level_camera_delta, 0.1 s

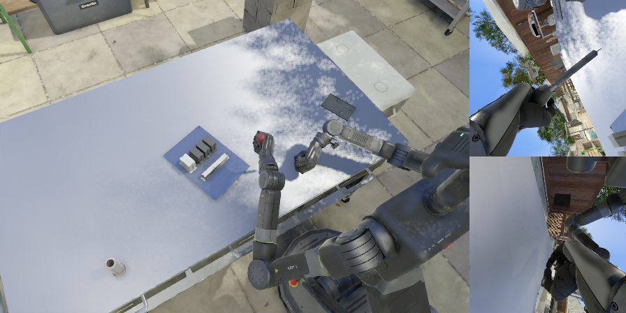R 299 1205 658, -82 57 -5, 1 -7 -100, 0, tips 18 40 105, 19 55 107, 7 44 70, -10 40 63, -22 40 56. L 110 1049 690, -68 27 68, -66 15 -73, 0, tips 35 -63 103, 20 -36 70, 5 -35 70, -9 -30 65, -21 -29 63. Base. Camera 1244, 4 87 50, 100 -4 0

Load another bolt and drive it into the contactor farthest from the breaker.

R524465526484523502506t500492501i499507501m500500502r500500502l500500502 L448485506495474511500t499497499i502493485m500490487r498488492l500488484 B500500500
